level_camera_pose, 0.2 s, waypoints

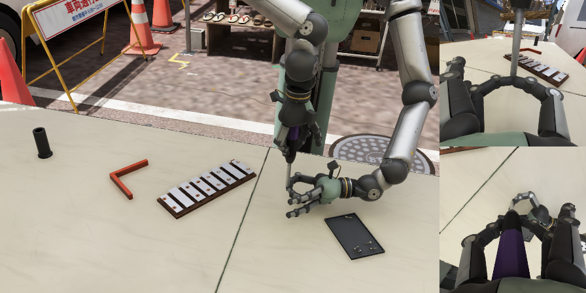R 193 600 893, 1 100 2, 80 -2 61, 22, tips 0 -22 144, 23 87 142, 0 18 145, -23 78 145. L 192 735 893, -100 0 -1, -1 0 100, 0, tips 0 7 129, 23 -84 142, 0 -5 131, -23 -84 142. Base. Camera 808, 0 56 83, 100 -1 0
R548650473501600502580498561022t500500500i500500500m500500500r500500500 L548684473400500499499500600000t500500500i500500500m500500500r500500500 B500500500

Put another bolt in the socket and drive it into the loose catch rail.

R548650473501600502580498561007t500523491i500502498m500465480 Lt500497498m500505498
